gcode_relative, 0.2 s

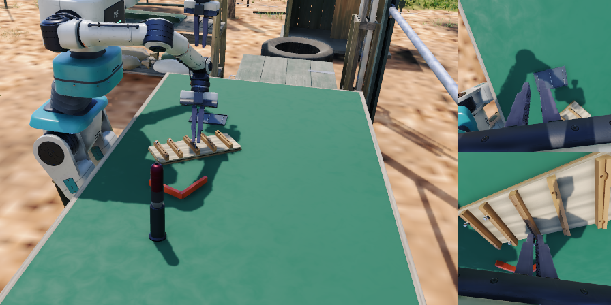R 462 -131 818, 4 -50 -86, 100 8 0, 6. L 399 261 1046, 0 0 -100, 100 -10 0, 18. Base. Camera 729 -1654 1598, -9 88 -47, 99 13 6

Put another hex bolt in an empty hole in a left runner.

T1 G91 G1 X0.0 Y-1.2 Z-1.2 A0.0 B0.0 C0.0 S0.0
